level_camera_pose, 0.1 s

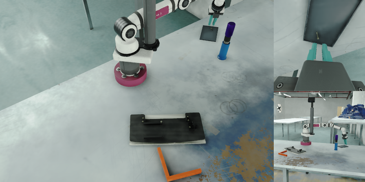R 416 815 1232, 3 94 34, -99 -1 12, 13. Camera 857, -5 76 65, 100 6 0
R604704558503594534401499512013

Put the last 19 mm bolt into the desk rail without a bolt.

R604706558504594535401500512013
